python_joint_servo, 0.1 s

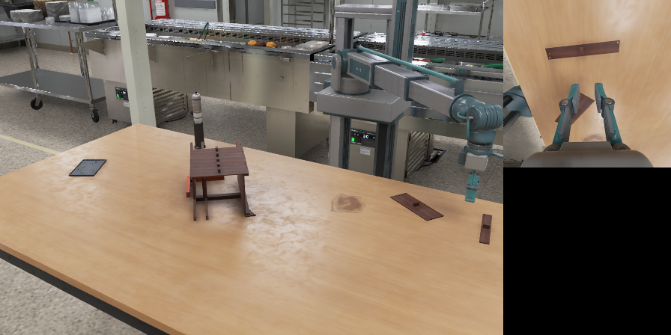R joints -43 93 251 252 0 -93 129, 751 656 105, -1 0 -100, 100 7 -1, 26. Torso joints 555. Base. Camera 2147 845 763, -76 -51 -40, -55 84 -3
arm.servo_j([-0.752, 1.620, 0.251, 0.252, 0.007, -1.628, 2.257])
arm.gripper.move(0.026)
torso.move(0.555)
base.move(0.000, 0.000, 0.000)

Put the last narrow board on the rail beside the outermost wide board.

arm.servo_j([-0.796, 1.593, 0.262, 0.263, 0.010, -1.595, 2.244])
